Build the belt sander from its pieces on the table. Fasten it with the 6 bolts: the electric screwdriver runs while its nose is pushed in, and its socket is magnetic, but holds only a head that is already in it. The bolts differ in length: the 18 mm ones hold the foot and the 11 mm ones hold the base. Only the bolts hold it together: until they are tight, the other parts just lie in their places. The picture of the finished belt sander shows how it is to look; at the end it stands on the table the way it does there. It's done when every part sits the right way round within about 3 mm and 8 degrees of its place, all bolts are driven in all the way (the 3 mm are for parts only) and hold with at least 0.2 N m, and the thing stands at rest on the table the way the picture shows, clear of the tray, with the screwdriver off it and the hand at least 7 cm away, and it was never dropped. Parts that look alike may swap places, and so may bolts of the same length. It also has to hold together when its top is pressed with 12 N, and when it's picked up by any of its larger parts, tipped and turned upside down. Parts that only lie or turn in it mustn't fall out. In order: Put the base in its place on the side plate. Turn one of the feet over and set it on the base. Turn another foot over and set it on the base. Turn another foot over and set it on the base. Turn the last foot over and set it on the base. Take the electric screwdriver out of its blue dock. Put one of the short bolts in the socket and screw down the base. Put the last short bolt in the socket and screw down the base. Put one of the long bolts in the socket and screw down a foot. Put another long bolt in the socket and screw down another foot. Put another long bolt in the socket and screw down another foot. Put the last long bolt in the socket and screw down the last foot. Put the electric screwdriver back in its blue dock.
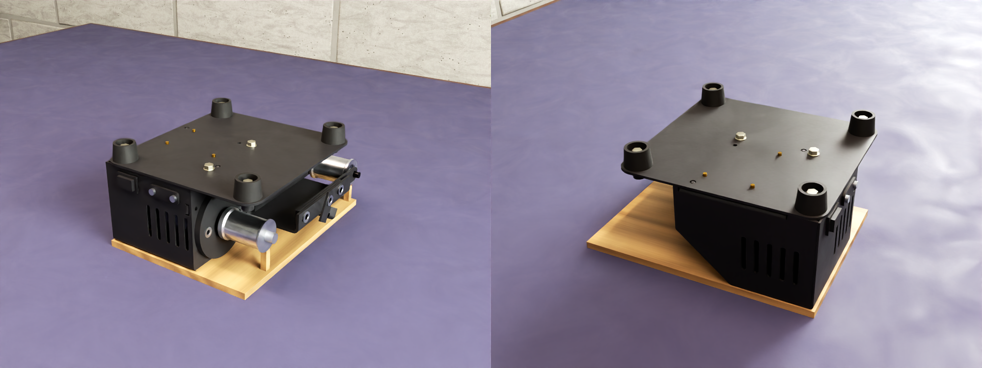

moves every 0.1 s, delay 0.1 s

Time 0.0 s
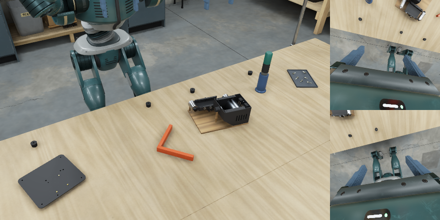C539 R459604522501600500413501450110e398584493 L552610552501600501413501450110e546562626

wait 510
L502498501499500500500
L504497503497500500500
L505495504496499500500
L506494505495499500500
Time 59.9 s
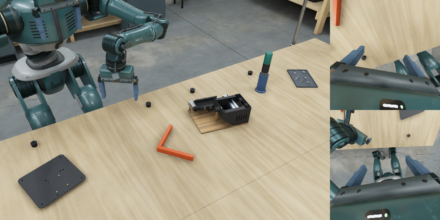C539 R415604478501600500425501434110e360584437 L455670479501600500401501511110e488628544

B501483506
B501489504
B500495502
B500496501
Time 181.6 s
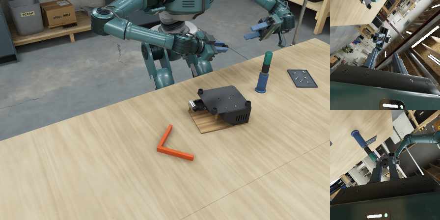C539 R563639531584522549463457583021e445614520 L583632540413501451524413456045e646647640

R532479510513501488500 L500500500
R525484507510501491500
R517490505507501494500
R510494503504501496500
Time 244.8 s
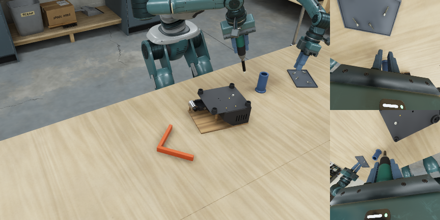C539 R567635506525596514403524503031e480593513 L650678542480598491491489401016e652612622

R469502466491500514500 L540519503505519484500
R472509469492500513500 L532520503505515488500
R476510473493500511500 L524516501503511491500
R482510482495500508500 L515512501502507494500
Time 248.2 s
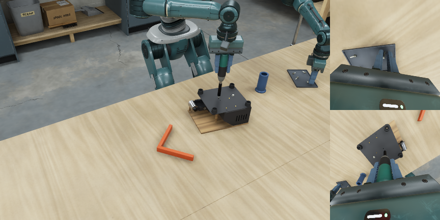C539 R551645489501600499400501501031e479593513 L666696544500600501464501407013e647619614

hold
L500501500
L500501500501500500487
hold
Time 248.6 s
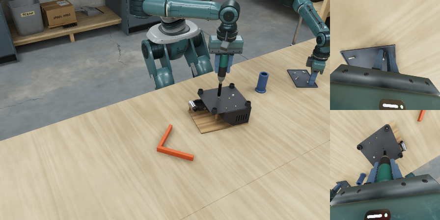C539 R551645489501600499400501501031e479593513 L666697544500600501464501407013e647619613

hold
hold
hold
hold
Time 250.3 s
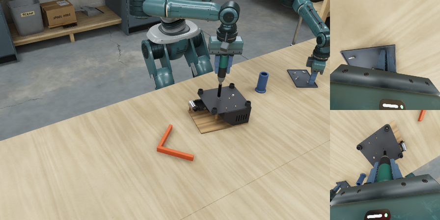C539 R551647489501600499400501501031e479593513 L666697544500600501464501407003e647619613

R501506501
R501506501
R500507501
R499506501501500500500
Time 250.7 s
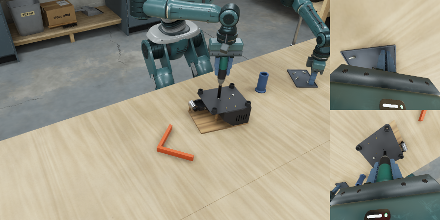C539 R551648490500600499400500501031e479594513 L666697544500600501464501407003e647619613

R499506500
R499506500
R500507500
R500507500
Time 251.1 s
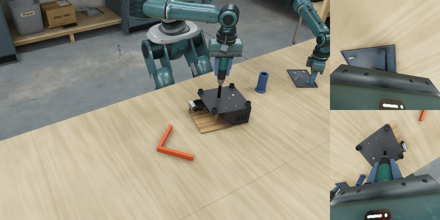C539 R551648489501600499400501501031e479594512 L666697544500600501464501407003e647619613

hold
R501507499
R501507500
R501507501
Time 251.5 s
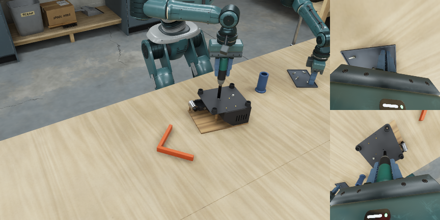C539 R551648489500600499400500501031e480594512 L666697544500600501464501407003e647619613

R500507501
R500507501
R499507501
R499507501
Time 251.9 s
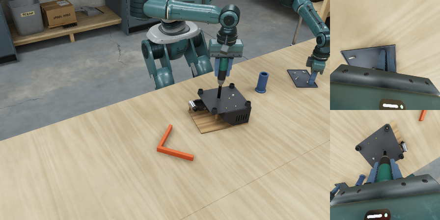C539 R551649490500600499400500501031e479594512 L666697544500600501464501407003e647619613

R499507500
R500508500
hold
hold
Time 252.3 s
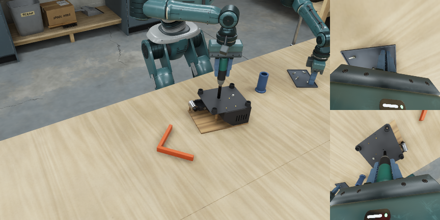C539 R551649489500600499400500501031e479595512 L666697544500600501464501407003e647619613

hold
hold
hold
R500508500
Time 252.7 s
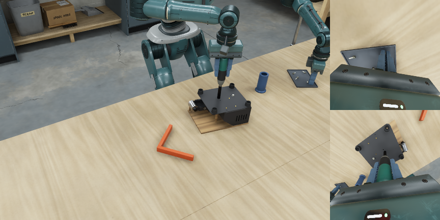C539 R551649489500600499400500501031e479595512 L666697544500600501464501407003e647619613

hold
hold
hold
hold
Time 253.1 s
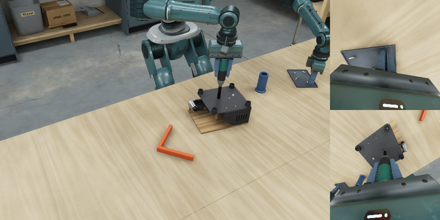C539 R551649489500600499400500501031e479595512 L666697544500600501464501407003e647619613

hold
R500508500
hold
hold
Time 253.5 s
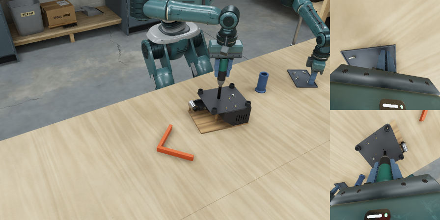C539 R551649489500600499400500501031e480595512 L666697544500600501464501407003e647619613

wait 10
R500507500
hold
R500508500
hold
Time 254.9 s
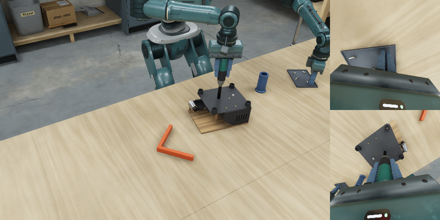C539 R551649489500600499400500501031e480595512 L666697544500600501464501407003e647619613

hold
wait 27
R500506500 L501500500
R500504501 L500497500
R500499501 L498493499499499500500
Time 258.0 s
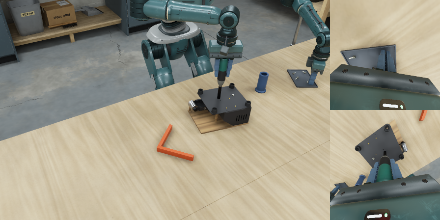C539 R551649489500600499400500501031e480595512 L666697544500600501464501407003e647619613

R500493501 L494488499499497502500
R502489503501500499500 L488484499498494505500
R507481507502500497500 L480480499496491508500
R513478513503500495500 L471478498495487511500
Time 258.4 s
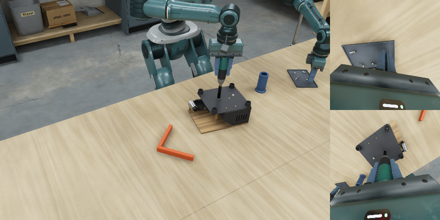C539 R552646490501600500400501501031e480593513 L662691543496600499470497405003e649616617

R519480519504500493500 L462478496495483515500
R526483526506500490500 L456478495495481518500
R532485532508500487500 L454477496496480519500e506497517
R536486536509500486500e506502500 L453477496497480520500
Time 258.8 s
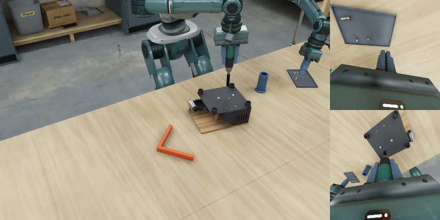C539 R561637499514599507401514501031e481593513 L645681542475596487498486401003e652615625

R538486538509500485500 L452477495498480522500
R537486539508500485500 L453477495499482522500
R536488541509500485500 L453477496500483522500
R534490538508500486500 L458479497500485520500
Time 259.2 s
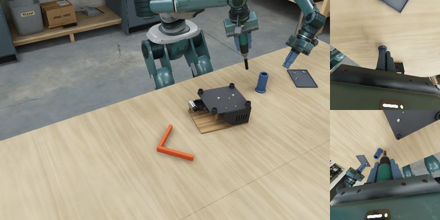C539 R577632516535592519406535504031e485595513 L625671540452584475530489405003e654616630

R531494532507500488500 L466483498500487517500
R525499525505500492500 L475488499501491513500
R519503518503500494500 L484492499501494509500
R513504511502500496500 L491495499500497505500
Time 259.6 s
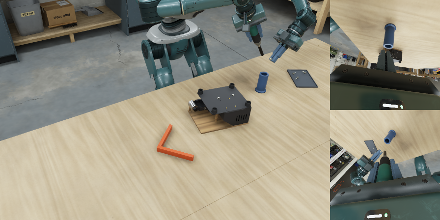C539 R589630529548583527413548508031e490598513 L611664539439572467547499412003e654617633

R507504506 L496498500500499502500
R503503502e502498500
hold
hold
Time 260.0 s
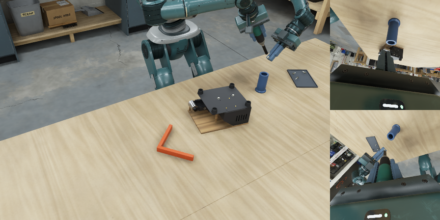C539 R592631531550582528414550509031e491598513 L610662539438570466549501413003e654617634

hold
hold
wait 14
R500501500
R501505500501500498500
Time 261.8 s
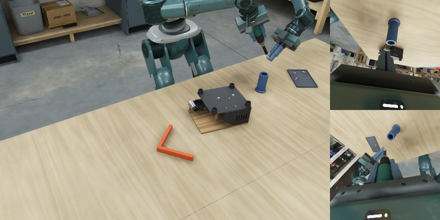C539 R592632531550582528414550509031e491599513 L610663539438570466549501413003e654617634

R502508500502500497500
R502509500502500496500
R501508500502500497500
R502504500
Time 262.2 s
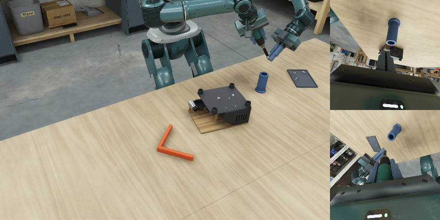C539 R593635531554579530416553510031e489603512 L610663539438570466549501413003e654617634

R502502501
R500502502
R498502501
R498502498
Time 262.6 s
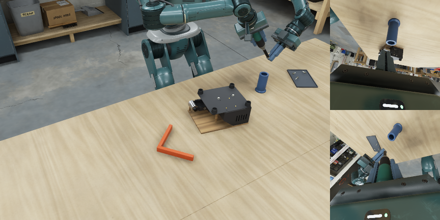C539 R593637531554578531416554510031e489603512 L610663539438570466549501413003e654617634

R500502498
R503500499 L500499500
R504498501
R502499502
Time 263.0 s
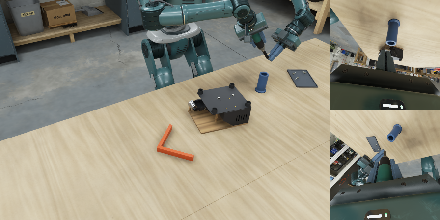C539 R593637531554578531416554510031e490603512 L610663539438570466549501413003e654617634

R500501503
R499502502
R499503501
R500503500
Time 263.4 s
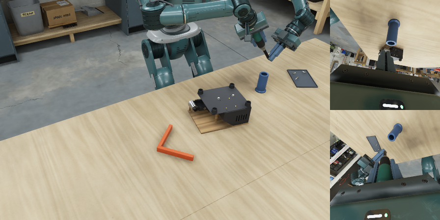C539 R593637531554578531416554511031e489604512 L610663540438571466549501413003e654617634

R501503500
R502504501
R503504502
R503504502
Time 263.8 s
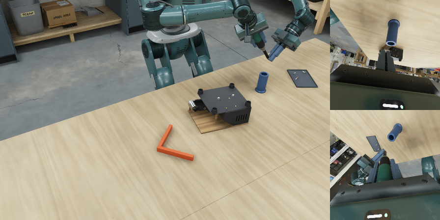C539 R594638531554578531416554511031e490604512 L610663540438571466549501413003e654617634

R503504502
hold
hold
hold
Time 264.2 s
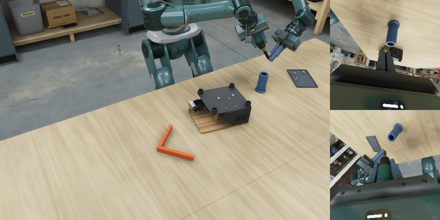C539 R594638531554578531416554510031e490604512 L610664540438571466549501413003e654617634

R500502501
R498499499
R497497498
hold
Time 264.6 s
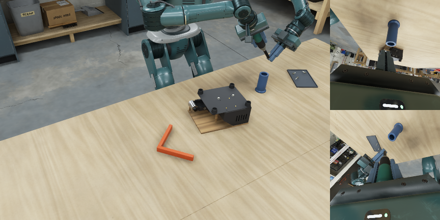C539 R594637531554578531417554511031e490604512 L610663539438571466549501413003e654617633

R499500500
hold
hold
hold
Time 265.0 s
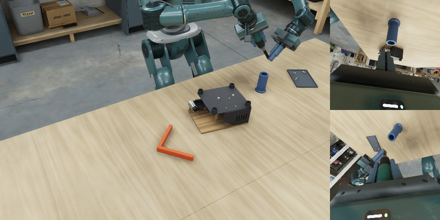C539 R593637531554578531417554511031e489604512 L610663539438570466549501413003e654617633

hold
R500500500
R499499499
R498497499
R495493498
R493488496
R493488496 L500501500
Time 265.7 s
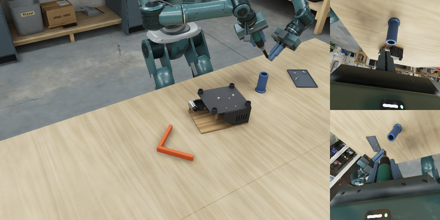C539 R592636530554578531416554510031e488603512 L610662539438570466549501413003e654617634

R494491497
R496495498
R498497499
hold
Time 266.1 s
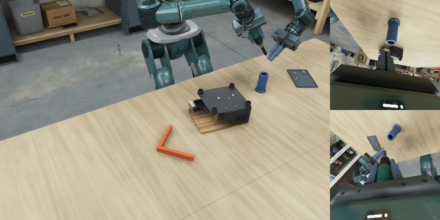C539 R590632529554578531416554510031e486602512 L610663539438570466549501413003e654617633

hold
hold
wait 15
R503500501499500501500
R510501505497500504500
